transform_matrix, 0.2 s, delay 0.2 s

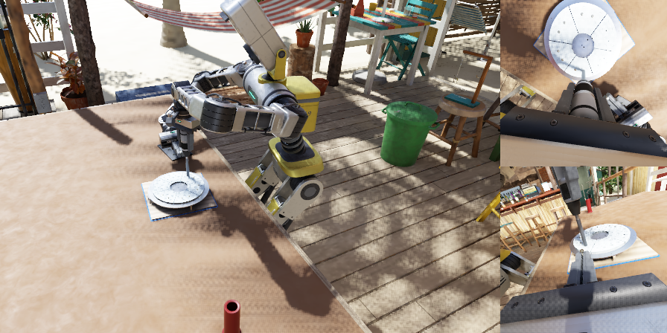R 381 -55 79, -13 98 -16, 99 13 -4, 2. L 368 51 173, 0 0 -100, 62 -79 0, 33. Base. Camera 498 1232 873, -25 -79 -55, -96 28 4
right matrix: 0.019 0.991 -0.133 0.381 0.168 0.128 0.977 -0.055 0.986 -0.041 -0.165 0.079; gripper: 0.002
left matrix: 0.786 0.618 -0.002 0.368 0.618 -0.786 0.004 0.051 0.001 -0.004 -1.000 0.173; gripper: 0.033
base: 0.000 0.000 0.000

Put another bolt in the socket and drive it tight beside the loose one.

right matrix: -0.017 0.990 -0.142 0.380 0.123 0.144 0.982 -0.034 0.992 0.000 -0.125 0.080; gripper: 0.000
left matrix: 0.786 0.618 -0.003 0.368 0.618 -0.786 0.001 0.051 -0.001 -0.003 -1.000 0.170; gripper: 0.023
